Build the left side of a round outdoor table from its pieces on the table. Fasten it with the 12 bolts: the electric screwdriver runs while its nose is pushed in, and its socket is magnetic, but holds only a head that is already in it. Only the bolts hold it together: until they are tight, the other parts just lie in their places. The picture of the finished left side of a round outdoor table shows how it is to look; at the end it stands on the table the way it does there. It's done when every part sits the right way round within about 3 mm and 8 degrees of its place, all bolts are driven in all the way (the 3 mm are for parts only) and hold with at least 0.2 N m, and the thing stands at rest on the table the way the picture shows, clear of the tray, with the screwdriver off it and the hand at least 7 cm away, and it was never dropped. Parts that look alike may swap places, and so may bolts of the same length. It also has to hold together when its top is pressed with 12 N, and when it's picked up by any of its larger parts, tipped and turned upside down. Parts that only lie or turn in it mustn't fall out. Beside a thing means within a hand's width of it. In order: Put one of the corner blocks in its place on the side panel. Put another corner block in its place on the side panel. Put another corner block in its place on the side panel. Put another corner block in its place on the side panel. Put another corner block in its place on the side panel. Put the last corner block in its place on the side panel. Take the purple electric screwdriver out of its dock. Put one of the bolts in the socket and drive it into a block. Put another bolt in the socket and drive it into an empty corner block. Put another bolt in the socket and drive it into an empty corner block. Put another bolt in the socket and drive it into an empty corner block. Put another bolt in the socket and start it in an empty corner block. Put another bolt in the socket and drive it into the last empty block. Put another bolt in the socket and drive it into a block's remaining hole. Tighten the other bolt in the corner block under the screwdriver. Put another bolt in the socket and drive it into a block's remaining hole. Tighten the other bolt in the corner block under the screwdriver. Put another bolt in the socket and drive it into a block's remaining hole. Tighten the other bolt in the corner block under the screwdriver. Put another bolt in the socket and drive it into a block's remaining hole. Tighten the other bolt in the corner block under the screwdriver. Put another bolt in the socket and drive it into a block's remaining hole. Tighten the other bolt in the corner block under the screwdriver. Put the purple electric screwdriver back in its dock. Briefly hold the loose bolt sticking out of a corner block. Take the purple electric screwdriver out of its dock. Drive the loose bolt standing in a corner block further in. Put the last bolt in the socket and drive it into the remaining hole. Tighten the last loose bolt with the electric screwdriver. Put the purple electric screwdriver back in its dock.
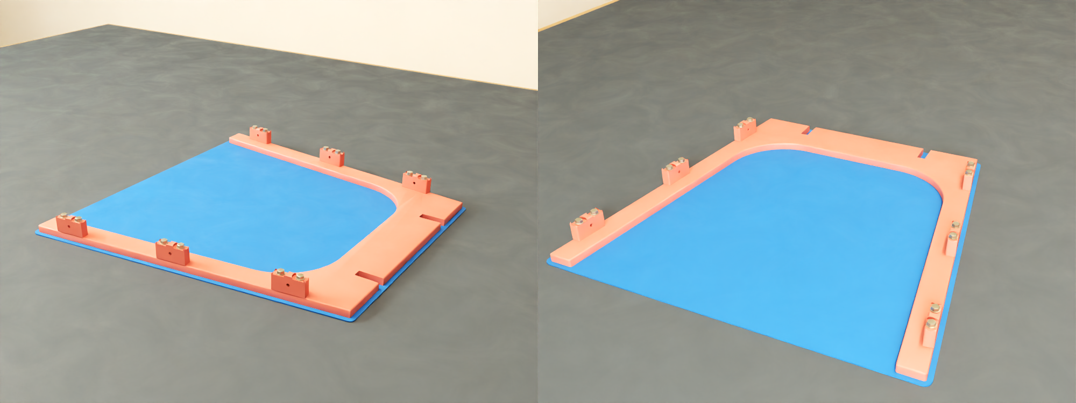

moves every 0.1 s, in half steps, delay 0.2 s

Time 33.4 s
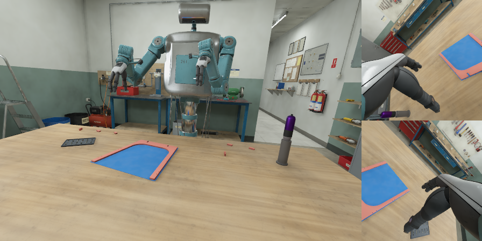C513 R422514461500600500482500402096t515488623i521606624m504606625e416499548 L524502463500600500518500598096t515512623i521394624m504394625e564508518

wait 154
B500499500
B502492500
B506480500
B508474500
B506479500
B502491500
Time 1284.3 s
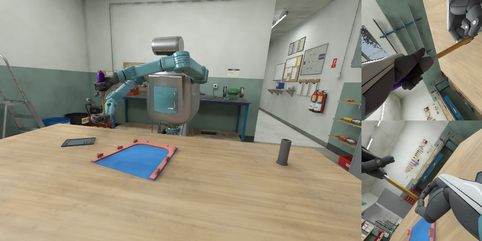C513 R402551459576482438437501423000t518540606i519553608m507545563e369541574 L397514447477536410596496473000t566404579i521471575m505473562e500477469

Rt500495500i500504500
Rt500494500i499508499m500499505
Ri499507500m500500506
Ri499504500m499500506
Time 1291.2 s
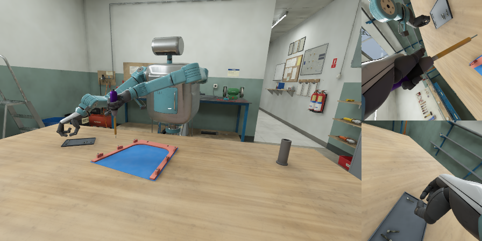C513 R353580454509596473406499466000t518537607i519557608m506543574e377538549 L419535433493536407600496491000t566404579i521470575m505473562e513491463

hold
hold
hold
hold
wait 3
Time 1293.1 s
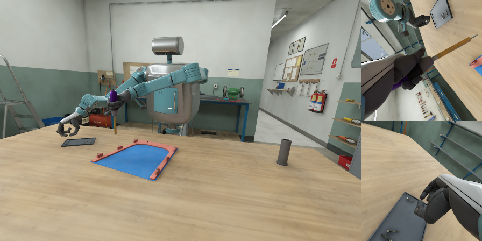C513 R353580454509596473406499466000t518537607i519557608m506543574e377538549 L419535433493536407600496491000t566404579i521470575m505473562e513491463

L518504487e514494498
L526506480
L531508477
L530514478
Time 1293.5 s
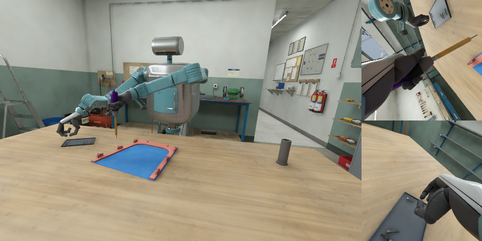C513 R353580454509596473406499466000t518537607i519557608m506543574e378537549 L421536431493536407600496491000t566404579i521470575m505473562e516490462

L524512481
L516512486
L510510493
hold
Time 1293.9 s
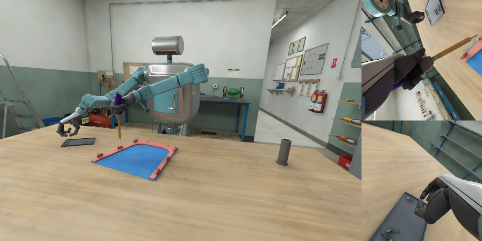C513 R354580454509596473406499466000t518537607i519557608m506543574e378537549 L427539427493536407600496491000t566404579i521470575m505473562e522492461

L500502500
L500500500
hold
hold
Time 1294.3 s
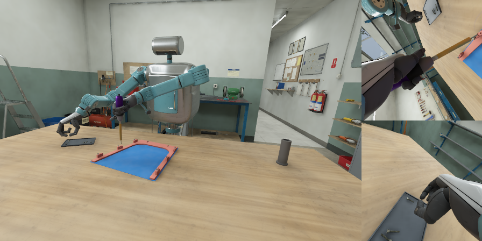C513 R353580454509596473406499466000t518537607i519557608m506543574e378537549 L428540426493536407600496491000t566404579i521470575m505473562e522493461

hold
hold
hold
hold
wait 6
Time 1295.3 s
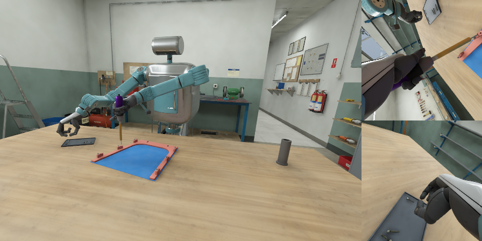C513 R353580454509596473406499466000t518537607i519557608m506543574e378537549 L428540426493536407600496491000t566404579i521470575m505473562e522493461

hold
hold
hold
hold
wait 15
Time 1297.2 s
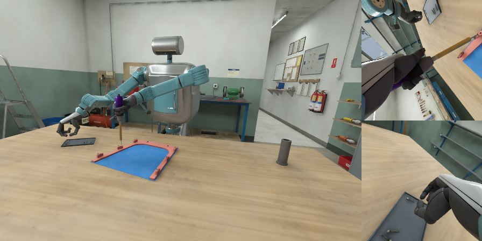C513 R353580454509596473406499466000t518537607i519557608m506543574e378537549 L428540426493536407600496491000t566404579i521470575m505473562e522493461

hold
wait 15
L501502502
L503506501
L503508501
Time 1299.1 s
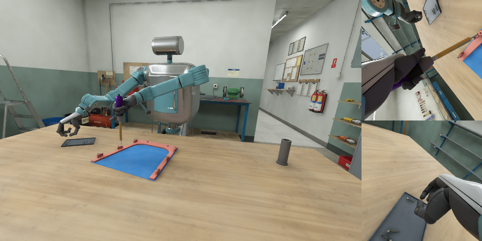C513 R353580454509596473406499466000t518537607i519557608m506543574e378537549 L428540426493536407600496491000t566404579i521470575m505473562e522493461

L501506502
L499504503
L498502501
hold
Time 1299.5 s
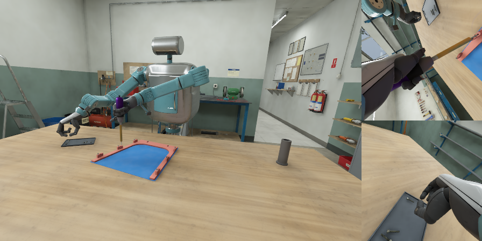C513 R353580454509596473406499466000t518537607i519557608m506543574e378537549 L428542426493536407600496491000t566404579i521470575m505473562e522494461

L500500500
L501502502
hold
hold
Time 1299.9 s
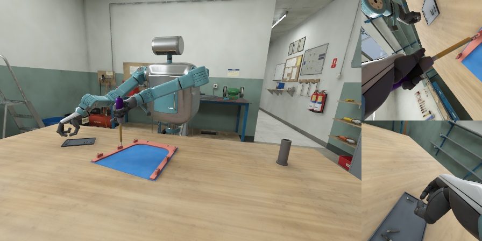C513 R353580454509596473406499466000t518537607i519557608m506543574e378537549 L428543426493536407600496491000t566404579i521470575m505473562e522495461

L500500500
hold
L500502500
L500504500
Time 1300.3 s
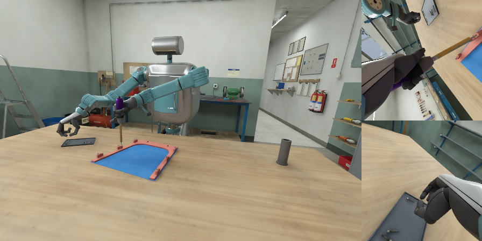C513 R353580454509596473406499466000t518537607i519557608m506543574e378537549 L428543426493536407600496491000t566404579i521470575m505473562e522495461

L501506502
L501506502
L500508500
L498506501e493498499
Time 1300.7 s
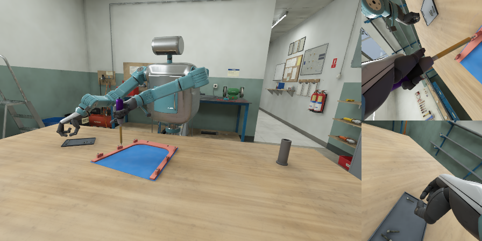C513 R353580454509596473406499466000t518537607i519557608m506543574e378537549 L428544426493536407600496491000t566404579i521470575m505473562e522496461

L499504503
L497500503
hold
L497500503
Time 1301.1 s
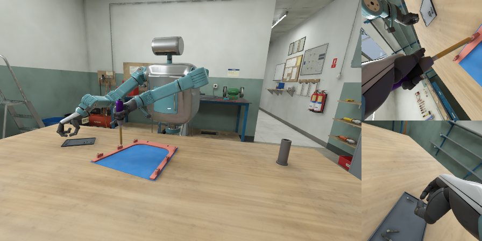C513 R353580454509596473406499466000t518537607i519557608m506543574e377538549 L428546426493536407600496491000t566404579i521470575m505473562e521496461

hold
L498502501
L500502500
hold
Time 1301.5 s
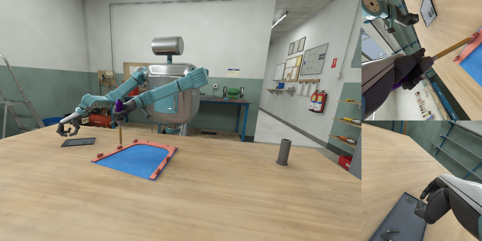C513 R353580454509596473406499466000t518537607i519557608m506543574e377538549 L427546427493536407600496491000t566404579i521470575m505473562e521496461

hold
L500502500
hold
L500498500
hold
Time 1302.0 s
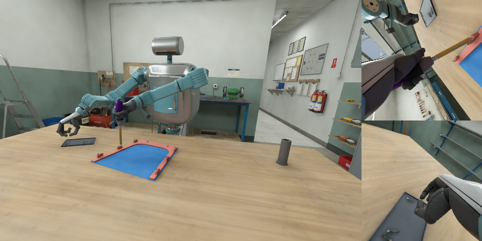C513 R354580454509596473406499466000t518537607i519557608m506543574e377538549 L427546427493536407600496491000t566404579i521470575m505473562e521496461

hold
hold
hold
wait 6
L501500502
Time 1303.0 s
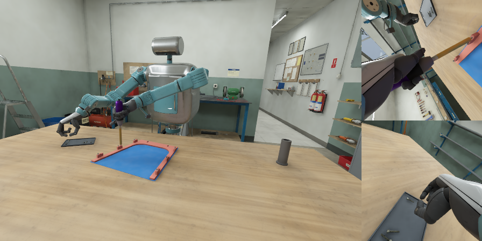C513 R353580454509596473406499466000t518537607i519557608m506543574e377538549 L427546426493536407600496491000t566404579i521470575m505473562e521496461

L501502502
L500508500
L500514500
L500514500
L502512499
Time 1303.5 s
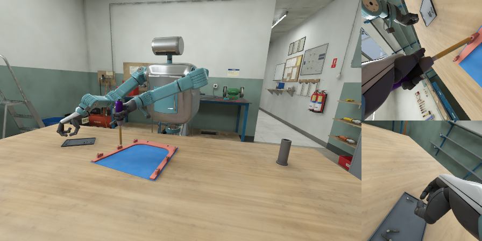C513 R353580454509596473406499466000t518537607i519557608m506543574e377538549 L427547427493536407600497491000t565404579i521471575m505473562e520497461

hold
hold
hold
L501510502
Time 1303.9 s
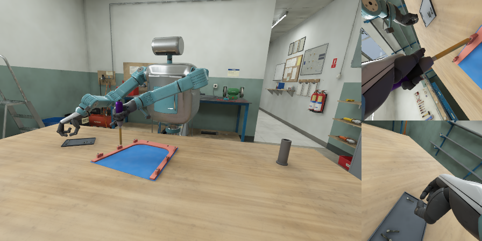C513 R354580454509596473406499466000t518537607i519557608m506543574e377538549 L427547426493536407600497491000t565404579i521471575m505473562e521497461

L503510501
L502510499
hold
L500512500
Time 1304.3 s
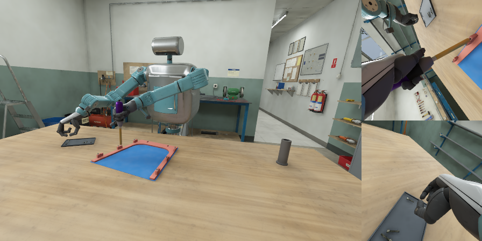C513 R354580454509596473406499466000t518537607i519557608m506543574e377538549 L428547426493537407600497491000t565404579i521471575m505473562e521497461

hold
L498510501
L498510501
hold
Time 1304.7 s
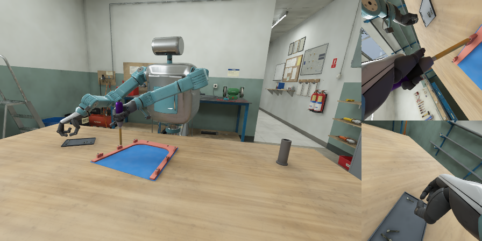C513 R354580454509596473406499466000t518537607i519557608m506543574e377538549 L427548426493537407600497491000t565404579i521471575m505473562e521498462

L499510503
L501510502
L501512502
L503512501
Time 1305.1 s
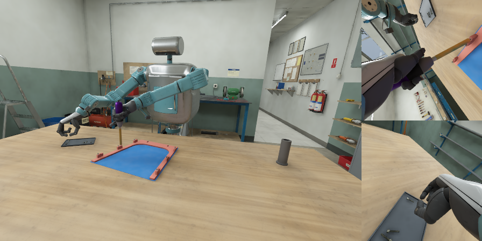C513 R354580454509596473406499466000t518537607i519557608m506543574e377538549 L427548426493537407600496491000t565404579i521471574m505473562e520498462

hold
L504510500
L504512500
hold
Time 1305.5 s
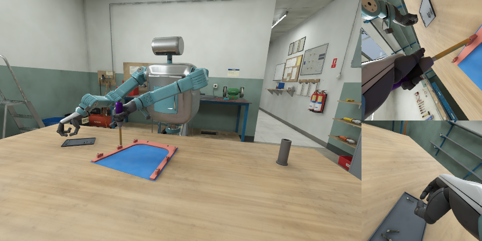C513 R354580454509596473406499466000t518537607i519557608m506543574e377538549 L427548426493536407600497491000t565404579i521471574m505473562e521498462

L504512498
hold
hold
hold
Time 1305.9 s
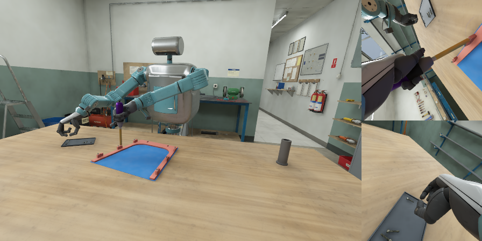C513 R354580454509596473406499466000t518537607i519557608m506543574e377538549 L428548426493537407600497491000t565403578i521471574m505473562e521498461

hold
hold
Le547694547
hold
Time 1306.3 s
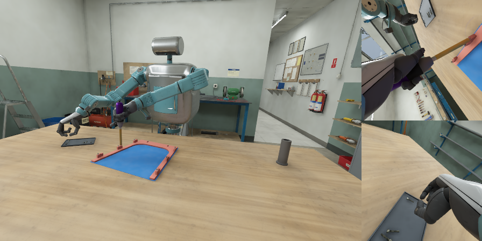C513 R354580454509596473406499466000t518537607i519557608m506543574e377538549 L428548426493537407600497491000t565403578i521471574m505473562e521498461

L516512486
L515512489
L503510497497498499500
hold
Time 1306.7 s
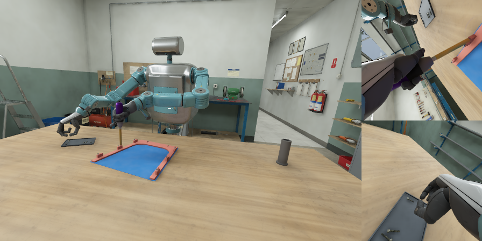C513 R354579454509596473406499466000t518537607i519557608m506543574e377538549 L427548426492537407599497491000t564404579i521471574m505473562e527522467

L504512498
hold
L502512499
hold
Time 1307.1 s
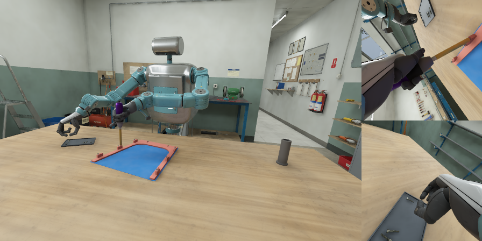C513 R353580454509596473406499466000t518537607i519557608m506543574e377538549 L428548426493536407600497491000t564404579i521471574m505473562e527522467

L502514499
hold
L504512498
hold
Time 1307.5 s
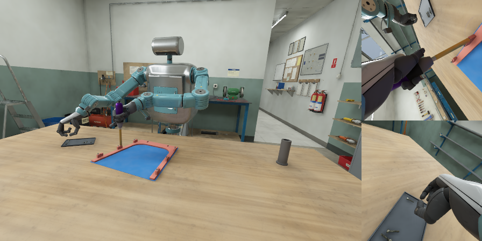C513 R354580454509596473406499466000t518537607i519557608m506543574e377538549 L427549426493536407600497491000t564404579i521471574m505473562e526523467

hold
L502512499
L502514499
hold
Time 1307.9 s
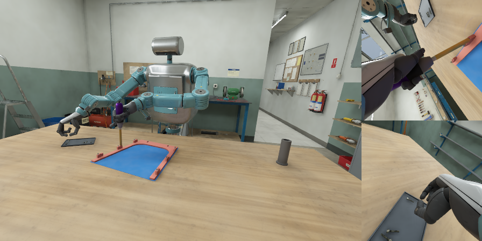C513 R354580454509596473406499466000t518537607i519557608m506543574e377538549 L428549426493536407600497491000t564404579i521471574m505473562e527523467

hold
hold
hold
hold
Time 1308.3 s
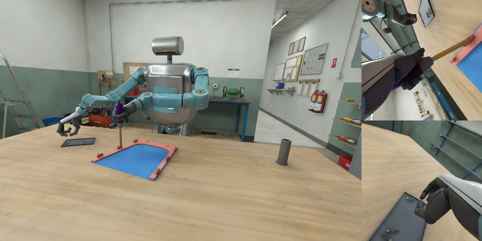C513 R354580454509596473406499466000t518537607i519557608m506543574e377538549 L427549426493537407600497491000t564403578i521471574m505473562e526523467

hold
hold
hold
hold
Le499592553
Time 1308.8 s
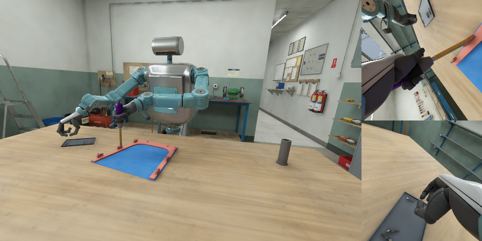C513 R354580454509596473406499466000t518537607i519557608m506543574e377538549 L427549426493537407600497491000t564403578i521471574m505473562e526523467

hold
L507512497
L502504499
L503502501
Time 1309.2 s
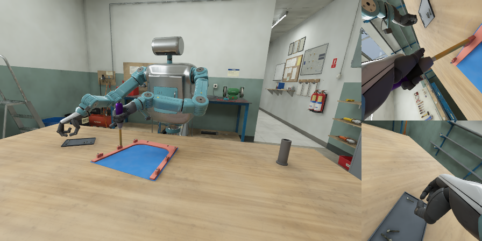C513 R354580454509596473406499466000t518537607i519557608m506543574e377538549 L428549426493537407600497491000t565403579i521471574m505473562e526533473

L503502501
L495504502496500495500
L484502509492500486500
L474502516486500478500
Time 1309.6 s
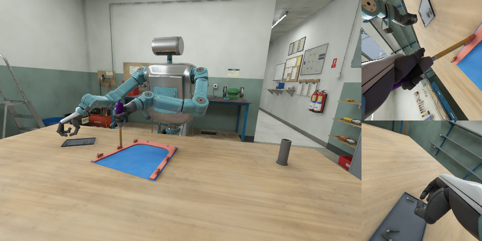C513 R354580454509596473406499466000t518537607i519557608m506543574e377538549 L428548426493536407600496491000t565404579i521470574m505473562e526533473

L467504519483500472500
L463506521482502469500
L463508521482502469500
L471506517487500475500
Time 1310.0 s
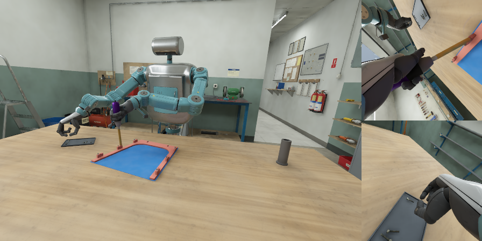C513 R353580454509596473406499466000t518537607i519557608m506543574e377538549 L422547429498528404598480492000t565404579i521470574m505473562e516530474

L487502510492500486500
L501496502499500498500
L511488495503500507500
L516480486507500516500
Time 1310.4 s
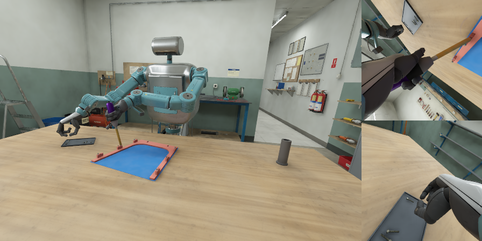C513 R353580454509596473406499466000t518537607i519557608m506543574e377538549 L417547432501520402594465494000t565404579i521470575m505473562e510529474

L523476477512500523500
L525478467516500526500
L526484464517500528500
L524490470514500527500
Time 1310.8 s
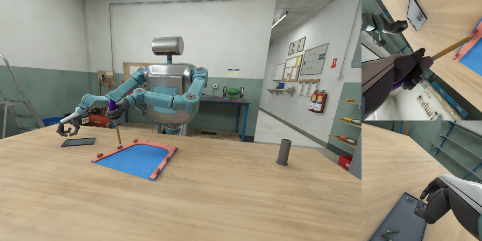C513 R353580454509596473406499466000t518537607i519557608m506543574e377538549 L421544429499527404597478493000t566404579i521470575m505473562e517529472

L517498479511500519500
L510502489507500510500
L505508496
L503508501
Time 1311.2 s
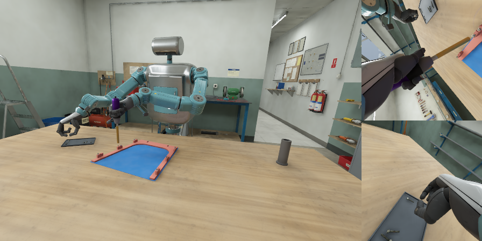C513 R354580454509596473406499466000t518537607i519557608m506543574e377538549 L425543423494535406600495491000t566404579i521470575m505473562e524531472

hold
hold
hold
hold
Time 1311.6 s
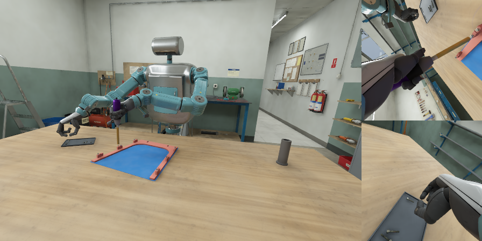C513 R353580454509596473406499466000t518537607i519557608m506543574e377538549 L426544423493535407600496491000t566404579i521470575m505473562e524531473

hold
hold
hold
hold
hold
hold
hold
L500500500503500501500
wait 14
L499500503
L496502502
L496506502
L498508501
